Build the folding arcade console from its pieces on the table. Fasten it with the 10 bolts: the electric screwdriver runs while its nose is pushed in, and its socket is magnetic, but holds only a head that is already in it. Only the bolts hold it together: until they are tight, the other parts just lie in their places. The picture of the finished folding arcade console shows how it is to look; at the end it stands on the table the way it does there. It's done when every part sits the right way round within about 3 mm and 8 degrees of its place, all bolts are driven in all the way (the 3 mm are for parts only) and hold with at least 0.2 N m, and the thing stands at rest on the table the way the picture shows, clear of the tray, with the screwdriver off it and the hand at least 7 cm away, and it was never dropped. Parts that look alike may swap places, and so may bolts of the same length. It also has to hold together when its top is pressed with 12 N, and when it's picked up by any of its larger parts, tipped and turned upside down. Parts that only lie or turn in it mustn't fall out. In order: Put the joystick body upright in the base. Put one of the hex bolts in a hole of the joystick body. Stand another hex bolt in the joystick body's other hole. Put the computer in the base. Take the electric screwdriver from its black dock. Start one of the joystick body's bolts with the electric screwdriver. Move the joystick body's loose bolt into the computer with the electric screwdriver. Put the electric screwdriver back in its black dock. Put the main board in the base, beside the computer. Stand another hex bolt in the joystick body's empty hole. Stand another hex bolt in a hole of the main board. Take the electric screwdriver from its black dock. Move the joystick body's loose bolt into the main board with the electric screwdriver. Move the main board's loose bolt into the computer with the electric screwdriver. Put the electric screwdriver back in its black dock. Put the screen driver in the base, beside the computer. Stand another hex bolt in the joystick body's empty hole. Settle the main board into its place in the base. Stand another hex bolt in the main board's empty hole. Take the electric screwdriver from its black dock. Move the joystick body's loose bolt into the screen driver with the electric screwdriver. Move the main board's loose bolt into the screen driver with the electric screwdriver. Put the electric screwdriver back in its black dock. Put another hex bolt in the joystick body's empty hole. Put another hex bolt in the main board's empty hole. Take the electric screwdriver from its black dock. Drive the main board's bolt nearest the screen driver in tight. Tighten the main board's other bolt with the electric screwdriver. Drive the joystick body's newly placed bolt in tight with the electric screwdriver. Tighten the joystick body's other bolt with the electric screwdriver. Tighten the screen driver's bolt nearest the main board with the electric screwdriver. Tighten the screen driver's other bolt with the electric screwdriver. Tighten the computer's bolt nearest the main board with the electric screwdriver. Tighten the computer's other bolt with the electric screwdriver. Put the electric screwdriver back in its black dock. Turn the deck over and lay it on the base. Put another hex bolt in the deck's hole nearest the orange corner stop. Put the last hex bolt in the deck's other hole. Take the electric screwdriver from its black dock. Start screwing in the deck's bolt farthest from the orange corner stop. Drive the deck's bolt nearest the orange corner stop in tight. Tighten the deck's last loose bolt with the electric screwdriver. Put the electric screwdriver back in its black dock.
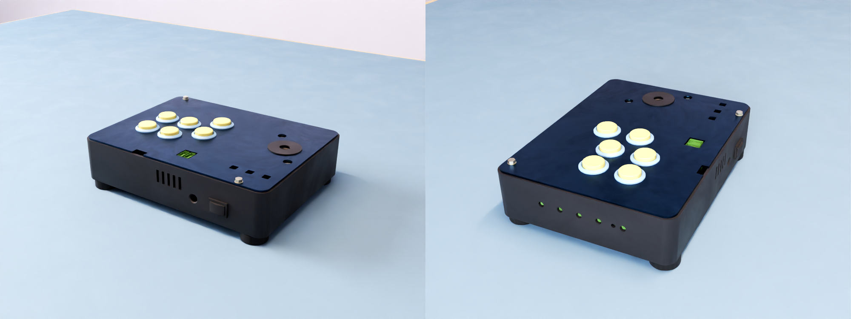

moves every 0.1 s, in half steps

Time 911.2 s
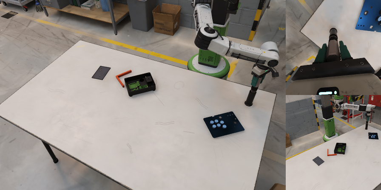C546 R647739487500600501414500449043e568660495

hold
hold
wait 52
R500494500
R500480500
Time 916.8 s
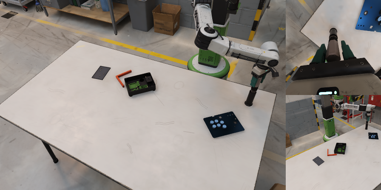C546 R647739487500600501414500449050e568660495

R498460501
R498440501
R496432502
R498432501
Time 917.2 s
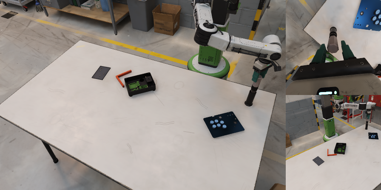C546 R647727488500600501414500449050e566653495

R498442501
R501458502
R501476502
hold
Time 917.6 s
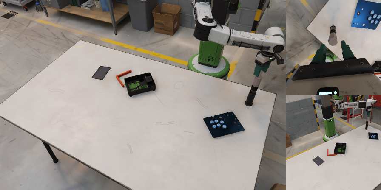C546 R647718488500600501414500449050e566648496

hold
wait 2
R500498500
B500499500
B500495500
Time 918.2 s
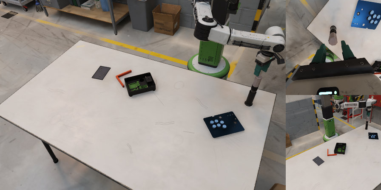C546 R647718488500600501414500449050e565648496

B500488500
B500482500
B500476500
B499469500
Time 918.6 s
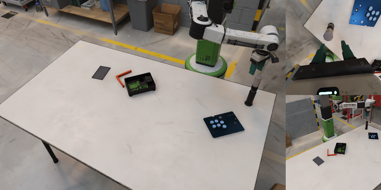C546 R640718491500600501414500449050e559648500

B499463500
B499458499
B499453499
B500448500
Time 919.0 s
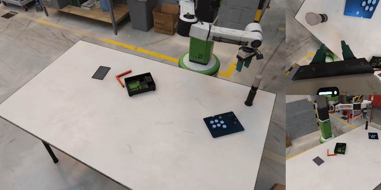C546 R624718501500600501414500449050e542648509

B500444500
B499440499
B499437499
B499434500
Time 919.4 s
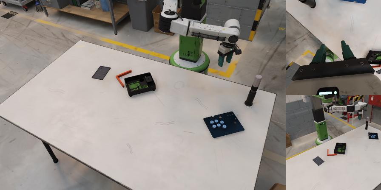C546 R600718514500600501414500450050e519648522

B499433500
B499432499
B499431499
B499431499
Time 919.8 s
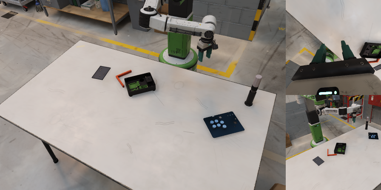C546 R574718529500600501414500450050e493648537

B499432499
B499433500
B499435500
B499438499
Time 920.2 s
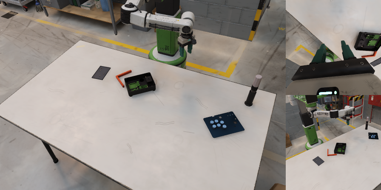C546 R548718544500600501414500450050e466648552

B499441499
B499445500
B500449500
B500454499
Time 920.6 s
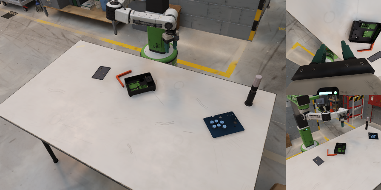C546 R526718556500600501413500450050e445648565

B499459499
B499465500
B500471500
B500477500
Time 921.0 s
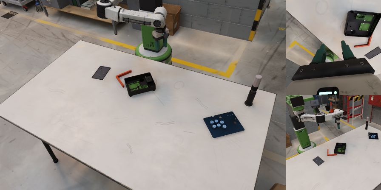C546 R512718564500600501413500450050e431648573

B500483500
B500490500
R500500500
hold
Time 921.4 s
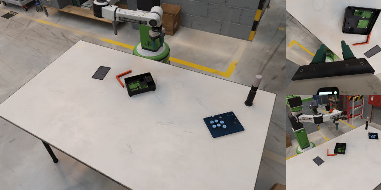C546 R508718566500600501413500450050e426648575

hold
hold
hold
hold
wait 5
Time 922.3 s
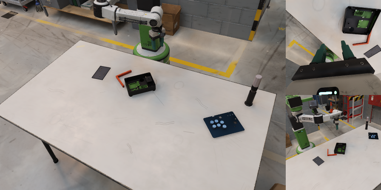C546 R508718566500600501413500450050e426648575

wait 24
R500500500500500500472
R486506503499506503500
R465516506497514508500
R448522508495522512500
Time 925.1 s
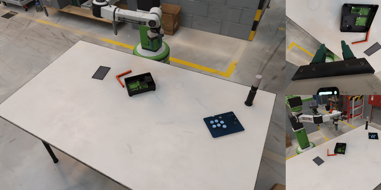C546 R503720567496600500410497456047e425648575

R437528509493526513500
R424534514490532516500
R411542518489536519500
R404546519487538518500
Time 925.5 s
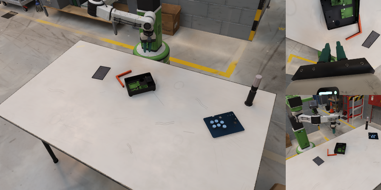C546 R486728570484599495403483480022e418646577

R404548518485540519500
R402546518482540518500
R401544521482538518500
R401540521481538516500
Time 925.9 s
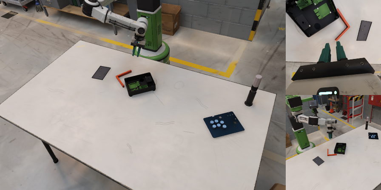C546 R464738574469594489405470511022e410646580

R402538518480538517500
R403540520477536516500
R406542523477536516500
R407542525476536514500
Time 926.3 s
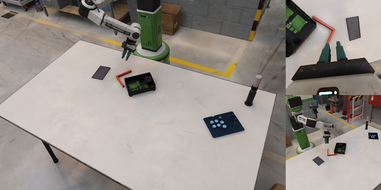C546 R444747578455588484416464542022e403649582

R409540524473534514500
R408540522471532514500
R407540520471532513500
R407540520469532514500
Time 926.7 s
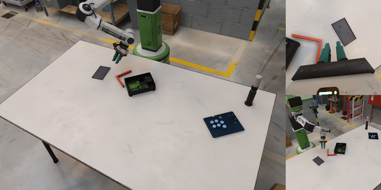C546 R424756583442579479433469568022e396656585

R408542522469532514500
R411542523468530512500
R409542524465528511500e443566547
R414540526465524511500
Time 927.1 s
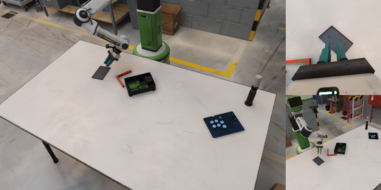C546 R404766588431567475452483586022e386667592

R421540525469522509500
R433536518472518507500
R445534515477516507500e472542534
R465530511485510505500e475542535
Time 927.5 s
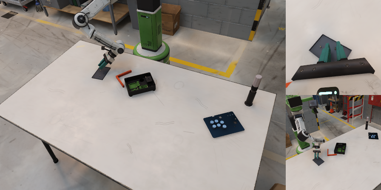C546 R391774592424558472465498594022e379678600

R483524506e481534530
R495514503
hold
hold
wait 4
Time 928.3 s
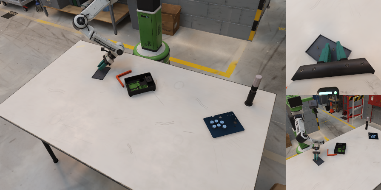C546 R389776592423557472465499594022e377682604

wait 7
R500502500499500498492
R501506497499502498500
R500510496500506500500
R500514496
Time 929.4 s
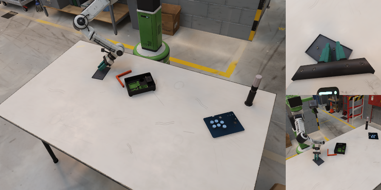C546 R389778592423558474468500595015e377683605

R499512498500502500492
R500508500
R501504502
R501502502
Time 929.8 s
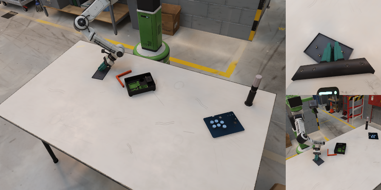C546 R389780592423558474468500595011e378685605

R500502500
R500502500500500500495
hold
R499500503500500500497
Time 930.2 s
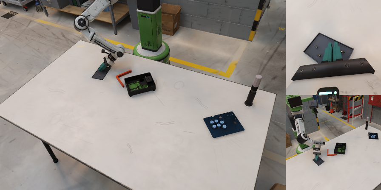C546 R389780592423558474468500595006e378685605

hold
hold
hold
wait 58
R504488498
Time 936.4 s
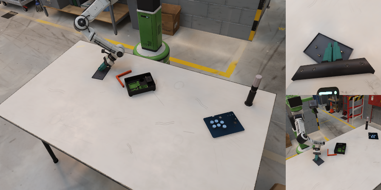C546 R389780592423558474468500595006e378685605

R507472496504498498500
R525466487511496495500
R546472476517494489500
R569480467524490486500
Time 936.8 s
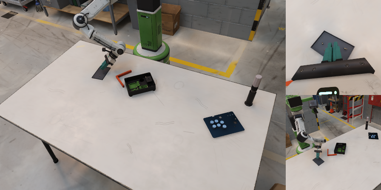C546 R397774588427564477464493593006e378680602

R581484461528488484500
R590486457530486480500
R595486454531486477500
R595486452528484477500
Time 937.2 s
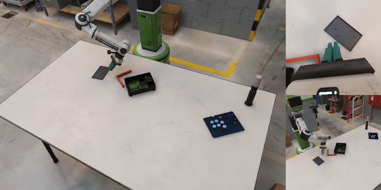C546 R416770579439578486453479586006e384676596

R596488451528482477500
R595490452528482477500
R592490451528482475500
R592490451527480473500
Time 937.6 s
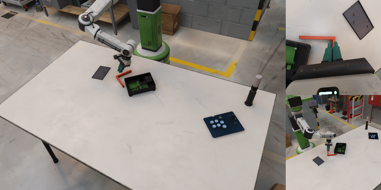C546 R436768568456590496438472573006e392676590

R593490453527480473500
R594490455524480472500
R595488457521480471500
R595488457521478471500
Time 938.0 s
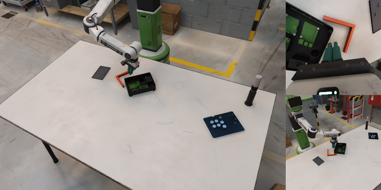C546 R457766559474596508422475557006e400678585

R596488456521478471500
R597488453519478470500
R596488451518478469500
R589490455516480469500
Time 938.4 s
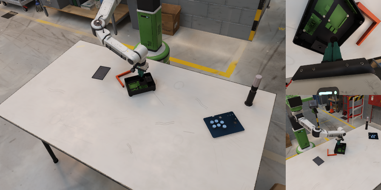C546 R478763548494598520409486540006e413682581

R581492461513482473500
R570494469511486477500
R558496473508488480500
R538506483504492487500
